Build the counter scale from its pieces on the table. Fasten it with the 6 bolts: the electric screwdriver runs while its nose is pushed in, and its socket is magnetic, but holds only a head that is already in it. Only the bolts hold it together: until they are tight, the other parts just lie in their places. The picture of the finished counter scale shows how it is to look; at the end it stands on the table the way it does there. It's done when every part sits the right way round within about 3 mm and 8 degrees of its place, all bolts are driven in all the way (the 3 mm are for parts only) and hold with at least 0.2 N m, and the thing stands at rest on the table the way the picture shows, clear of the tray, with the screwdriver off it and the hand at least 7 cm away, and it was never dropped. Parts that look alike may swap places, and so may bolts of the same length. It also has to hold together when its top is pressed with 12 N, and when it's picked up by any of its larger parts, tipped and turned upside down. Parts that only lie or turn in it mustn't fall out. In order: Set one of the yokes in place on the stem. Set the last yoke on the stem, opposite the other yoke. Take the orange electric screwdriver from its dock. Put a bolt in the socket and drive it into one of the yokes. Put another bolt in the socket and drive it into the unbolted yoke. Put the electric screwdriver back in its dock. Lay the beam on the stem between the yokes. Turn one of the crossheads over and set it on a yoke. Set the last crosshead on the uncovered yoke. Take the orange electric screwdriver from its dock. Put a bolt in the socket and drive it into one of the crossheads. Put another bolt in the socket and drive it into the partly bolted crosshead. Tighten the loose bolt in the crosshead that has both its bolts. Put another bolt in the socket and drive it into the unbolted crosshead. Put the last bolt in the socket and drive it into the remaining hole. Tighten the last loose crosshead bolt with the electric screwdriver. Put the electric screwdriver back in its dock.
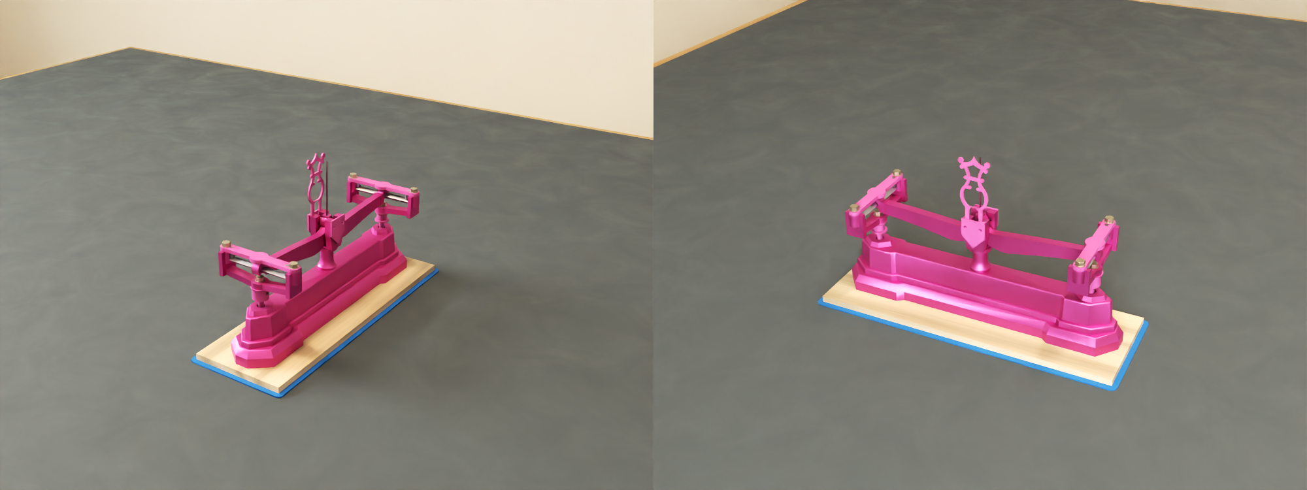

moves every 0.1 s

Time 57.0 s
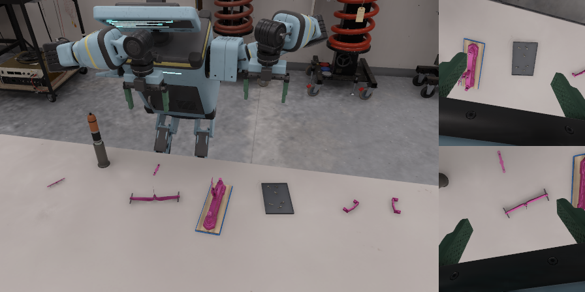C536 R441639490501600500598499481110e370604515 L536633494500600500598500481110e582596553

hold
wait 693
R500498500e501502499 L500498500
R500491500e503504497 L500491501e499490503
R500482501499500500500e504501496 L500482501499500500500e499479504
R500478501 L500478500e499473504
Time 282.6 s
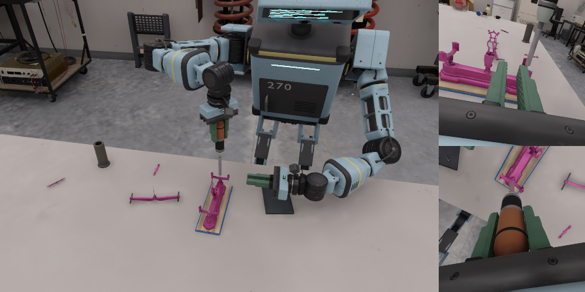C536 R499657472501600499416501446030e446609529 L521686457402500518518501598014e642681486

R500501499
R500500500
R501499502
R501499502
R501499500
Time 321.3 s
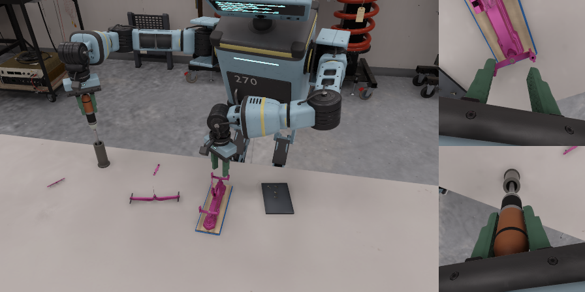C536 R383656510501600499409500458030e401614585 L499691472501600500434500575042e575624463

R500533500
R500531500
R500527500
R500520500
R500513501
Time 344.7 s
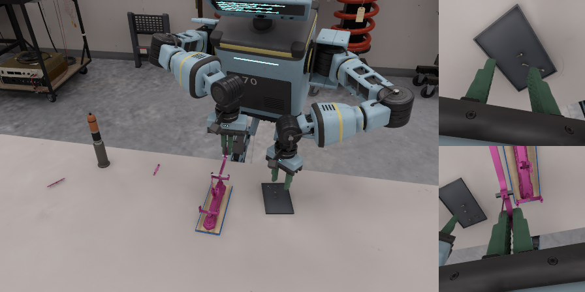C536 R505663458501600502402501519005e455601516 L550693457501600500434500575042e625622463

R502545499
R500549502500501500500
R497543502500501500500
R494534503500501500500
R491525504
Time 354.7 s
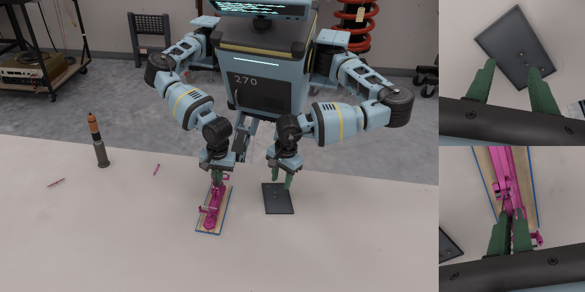C536 R497696460500600499402500521005e449617516 L550692457500600500434500575042e625622463

R500501499
hold
R501500500
hold
R500501500
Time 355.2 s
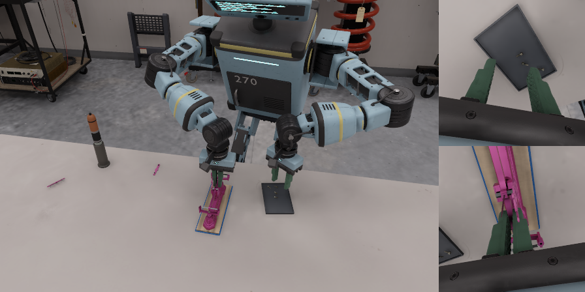C536 R497696460500600499402500521005e449618516 L550692457500600500434500575042e625622463

R499500500
R498501500
R499501501
R500501501500499500500
R501501500
R501500499500500500500
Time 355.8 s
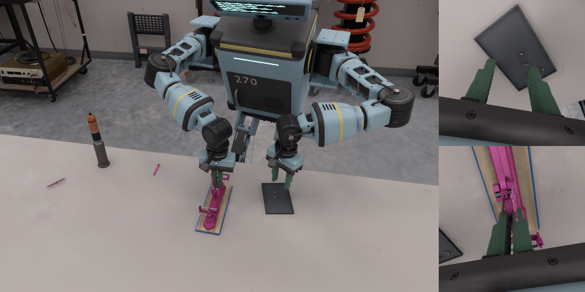C536 R497697460500600499402500520005e449618516 L550692457500600500434500575042e625622463

R501500499500501500500
R500500499
hold
R500500501
hold
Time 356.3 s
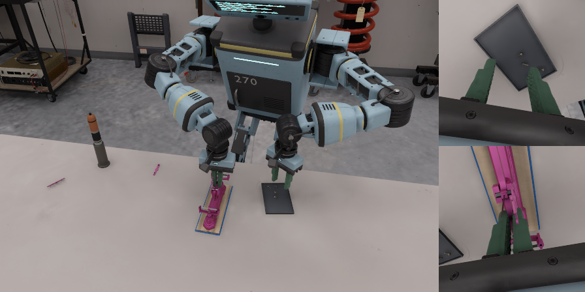C536 R497697460500600499402500521005e449618516 L550692457500600500434500575042e625622463

R501501500
hold
R500501500500499500500
R500502500
R500502500500500500500
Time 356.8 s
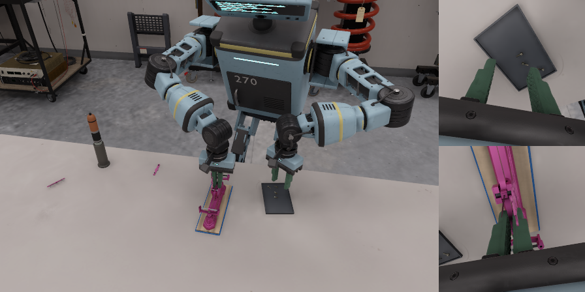C536 R497698460500600499402500520005e449618516 L550692457500600500434500575042e625622463

R500502500
hold
R500501500
R500501500
hold
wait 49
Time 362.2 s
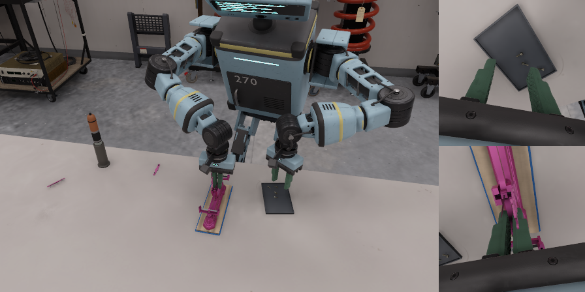C536 R497698460500600499402500521005e449619516 L550692457500600500434500575042e625622463

R500501500500500500514
R500501500500500500511
hold
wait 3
R500499500
R500497500
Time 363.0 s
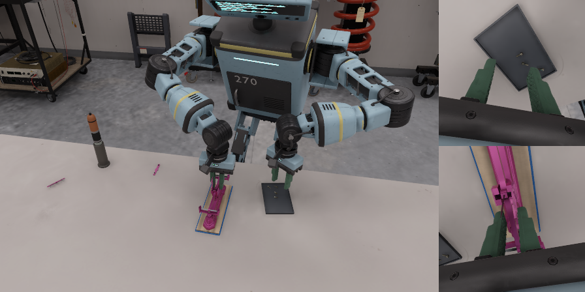C536 R497698460500600499402500521016e449619516 L550692457500600500434500575042e625622463

R500494500
R500489500
R500483500
R500478501
R499475502e497483503
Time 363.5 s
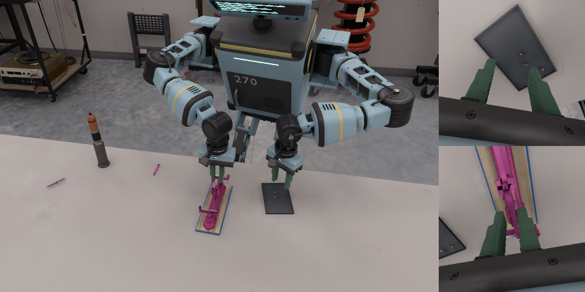C536 R497690461500600499402500521016e448615517 L550692457500600500434500575042e625622463

R496477503
R490482506
R482491512
R474498516
R467507522
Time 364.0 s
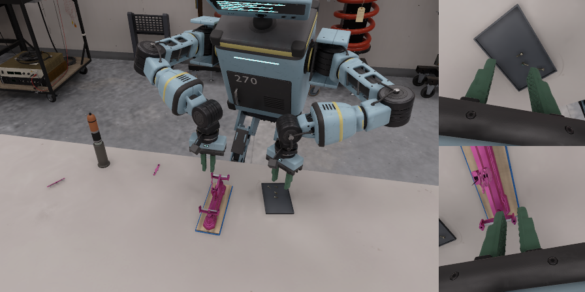C536 R488684467500600499402500521016e440609522 L550692457500600500434500575042e625621463

R462513526500499499512
R459514528e465501528
R460515529 Le500503500
R460514528
R460516528501499500500
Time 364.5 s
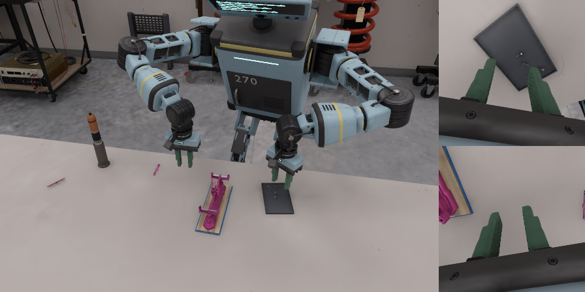C536 R466692482501600499402501520028e422611537 L550692457500600500434500575042e625622463

R460513526
R460516527e477504532
R460516527
R461514526
R466511523
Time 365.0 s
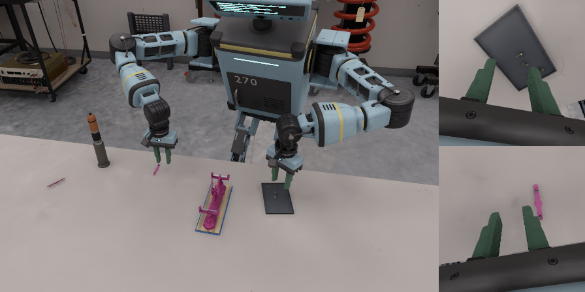C536 R445700496501600499402501519028e409614556 L550692457500600500434500575042e625622463

R472509519501499500500
R481506513
R489504508
hold
R499500501
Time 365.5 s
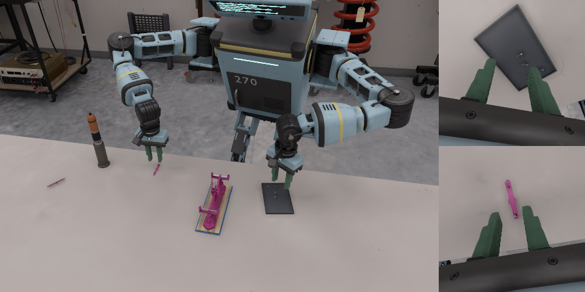C536 R438702502501600500402501518028e406616565 L550692457500600500434500575042e625622463

hold
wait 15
R500502500
R499506499e501499498
R499511499500499499500
R500516500499499498500
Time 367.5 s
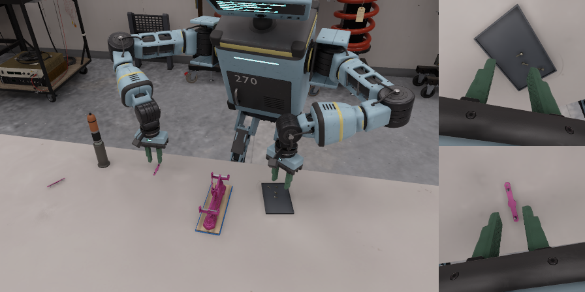C536 R437704501501600500402501517028e406616564 L550691457500600500434500575042e625622463

R500520501500500498500
R499518500500500498500
R500514500
R500509500
R501505500
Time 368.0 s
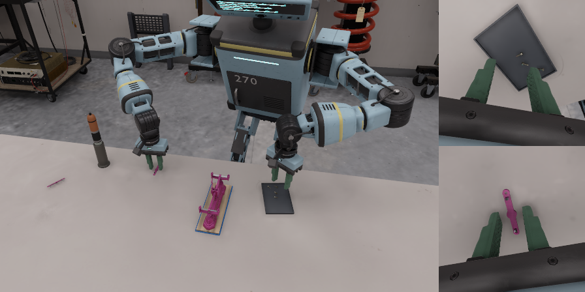C536 R437713501504600499402504517028e406621563 L550692457500600500434500575042e625622463

hold
R500500500
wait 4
R500501500
R500502500
R500503500
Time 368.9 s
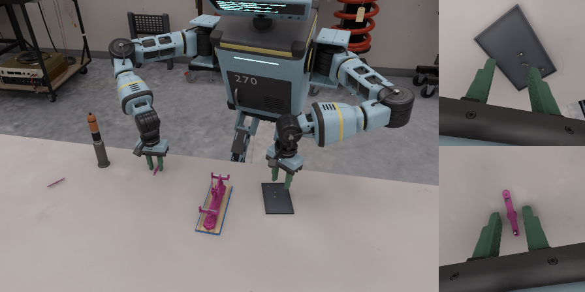C536 R437714501504600499402504517028e406621562 L550692457500600500434500575042e625622463

R500502500
R500500500
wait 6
R500500500500500500472
hold
hold
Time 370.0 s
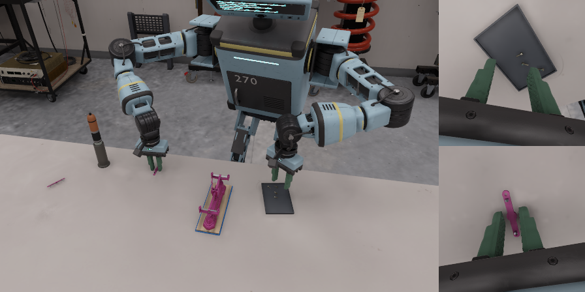C536 R437714501504600499402504517013e406621562 L550692457500600500434500575042e625622463

hold
hold
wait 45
L500500500500500500540
R500497500 L499499501500496501540
R500494500 L496499501501491502535
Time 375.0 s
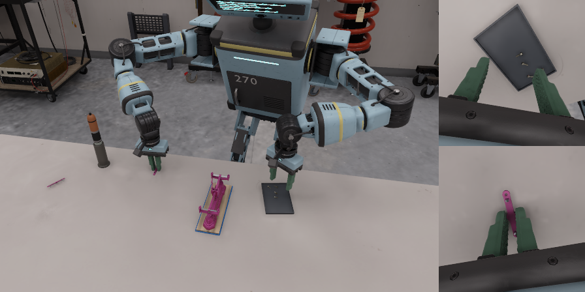C536 R437714501504600499402504517012e406621562 L549692457499600500432500573065e625622463

R502488499499500498500 L493498503503483505500
R505482498498501495500 L489497504505474507500
R511477496496502489500 L486495506507466508500
R518473493493502483500 L484494507509460509500e506503502
R525471491491503476500 L483493507512457509500
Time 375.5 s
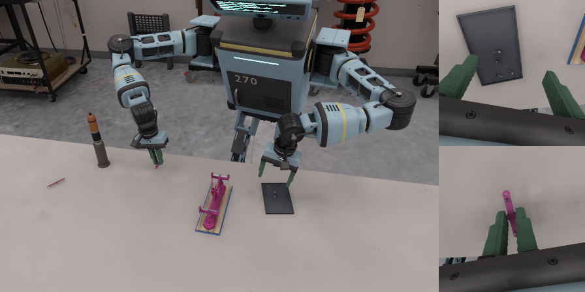C536 R442703499519598493404520519012e404619569 L543690459485599506406484528085e628624464

R529470490490504471500 L482493507515457509500
R531469488489505468500 L482493507517457508500
R532468488489505466500 L482493507518458506500e504504502
R532467488489504466500 L482493507520459505500
R531466488489504466500 L482492507522459505500
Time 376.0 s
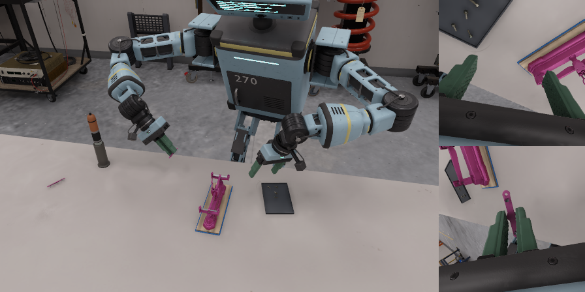C536 R459686493567569472433572516012e402626580 L533686463463592516419476447085e630627465

R531466489490503465500 L483492507524460505500
R529465489491502465500 L483492507526462504500e503505502
R526467490492502468500 L483493507528463503500
R523472492492502472500 L482492506529464502500
R517479494494501478500e505520496 L483492507531466501500
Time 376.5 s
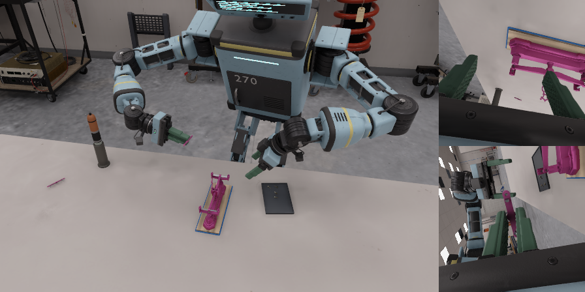C536 R473668488591515461485599503012e404639581 L524681467443579524477513404085e631631466

R511486496496500485500 L483491507533467501500e500505501
R506493498498500492500 L483491507534469501500
L483491507535471500500
R501500500 L484493508537472499500
L483491507538474498500e497506500
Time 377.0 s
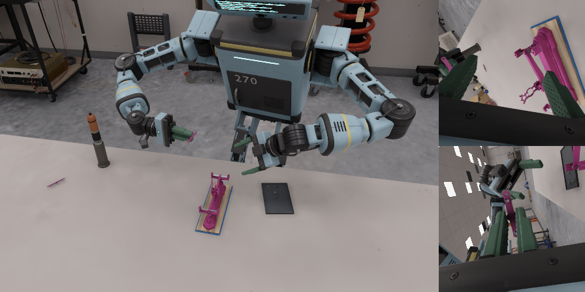C536 R476664487592501460499600499012e405643580 L515677471427560532528569434085e631635467

L483491507539476498500
L484491506540478498500
L485492506542479497500e496510500
L484491506542481497500
L484491506542484496500
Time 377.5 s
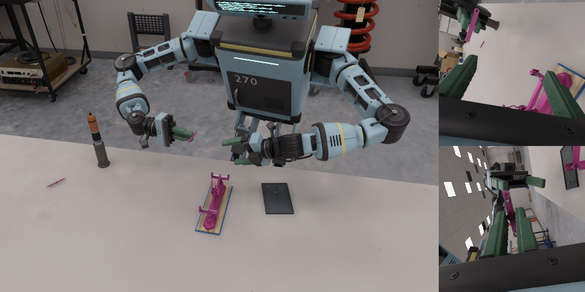C536 R476664487592501460499600500012e405643580 L506672475415538537546588515085e628640467

L484490506543486496500
L484490506544488496500e492524506
L485491506545490496500e491534510
L485491506543492496500e490538513
L484492507541494496500e488536514
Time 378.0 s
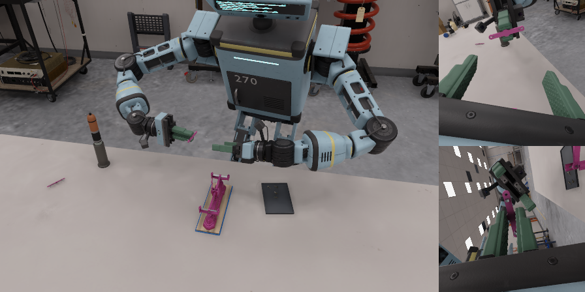C536 R476664487592501460499600500012e405643580 L497667478409514540542540581085e623654470

L483492508534497497500e485528511
L482495508526499498500e483521508
L482497507517499498500
L482498507508499499500
L486499506
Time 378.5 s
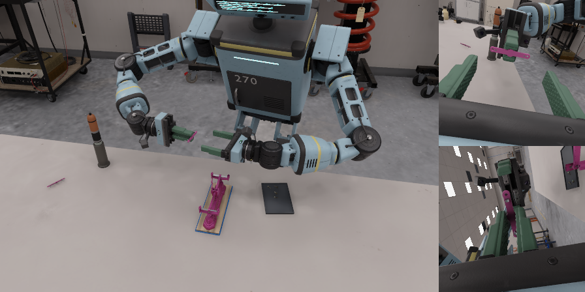C536 R476664486592501460499600499012e405643580 L488664482408501540540501592085e614663474

L491500504500500500500
L496500502
hold
hold
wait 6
L499500501
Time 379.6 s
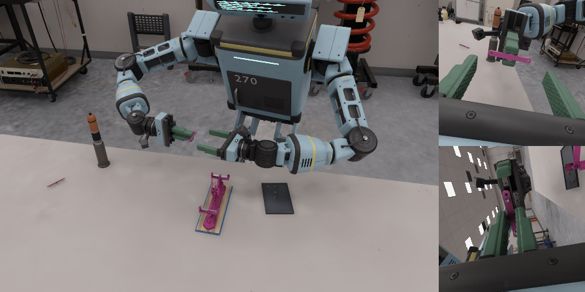C536 R476664487592501460499600499012e405643580 L485664483408501540540501592085e612663473

L495501502501500501500
L490501503501500502500
L485501504501500503500
L483499505
L484500506501499501500
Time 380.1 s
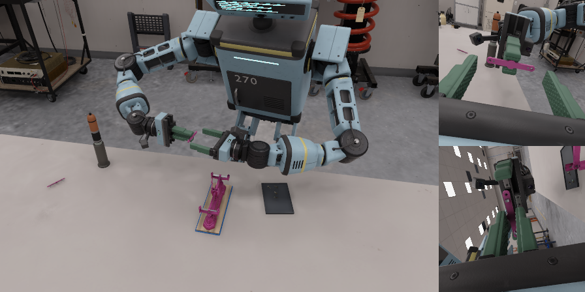C536 R476664486592501460499600500012e405643580 L479664485408497540540501592085e606666475

L487500505500499501500
L491501504
L495500502
hold
hold
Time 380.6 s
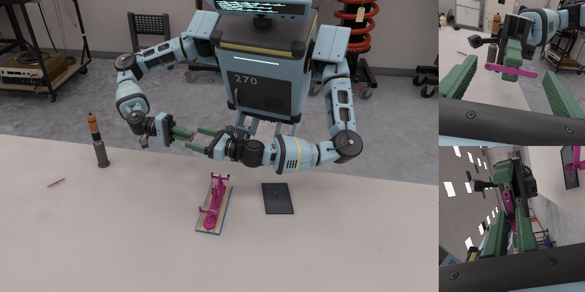C536 R476664486592501460499600499012e405643580 L475664487408496539539501592085e602667475

L500500500500500500460
L500500500500500500460
L500500500500500500460
L500500500500500500460
L500500500500500500490
L500500500500500500490
L500500500500500500490
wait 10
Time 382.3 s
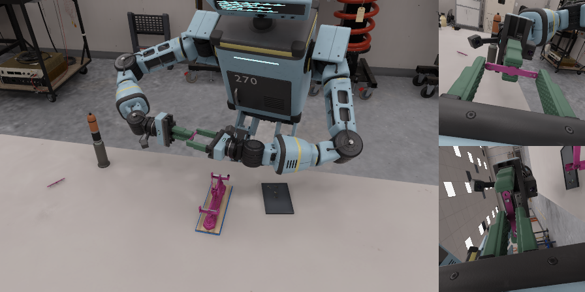C536 R476664487592501460499600499012e405643580 L475664487408496539539501592066e602667475

R500500500500500500516
hold
hold
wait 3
R497500502
R492500504
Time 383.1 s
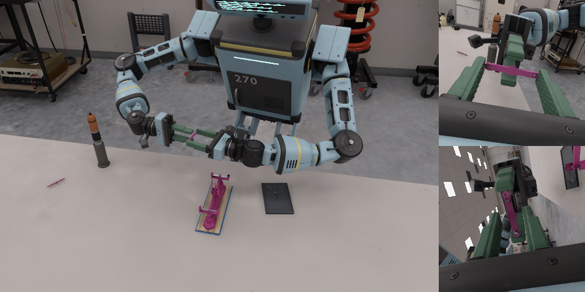C536 R476664487592501460499600499028e405643580 L475664487408496539539501592066e602667475

R486499506
R480499508
R479500508
R484500507
R491500504
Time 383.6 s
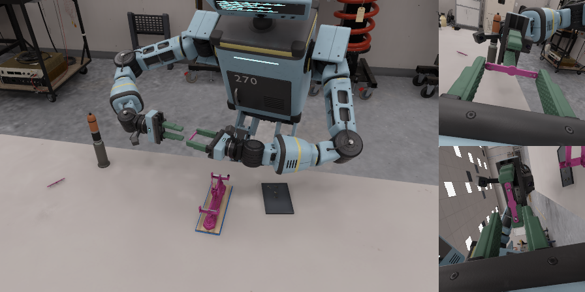C536 R467664491592501460499600499028e404641585 L475664487408496539539501592066e602667475

hold
hold
R500500500
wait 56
R500501500501500503500
R500502500503500508500
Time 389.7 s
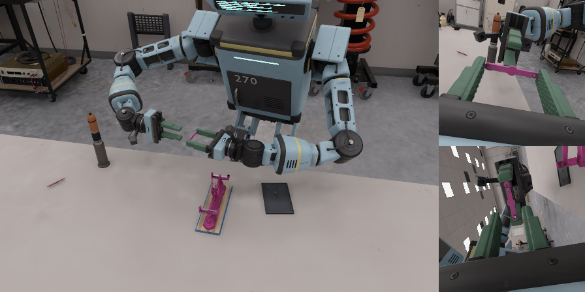C536 R466664491592504460496600501028e404640586 L475664487408496539539501592066e602667475

R499502501506500514500
R499503501509500520500
R498504502511499526500
R496504502512499530500
R494504502513500532500
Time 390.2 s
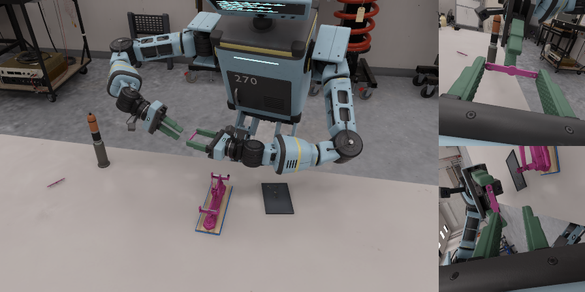C536 R464666492580550466454587518028e402628585 L475664487408496539539501592066e602667475

R493504503513500533500e500466483
R492503504513500533500
R492502504513501532500
R491501503514501532500
R491500504514500532500e514468462
